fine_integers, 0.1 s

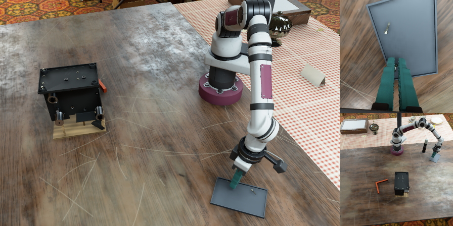R 421 182 28, -3 -14 -99, 98 -20 0, 6. Camera 1024 250 795, -68 -31 -66, -42 91 1
42126,18247,2832,23581,19293,-1750,598

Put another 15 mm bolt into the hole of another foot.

41974,18067,3532,23486,19378,-1614,0
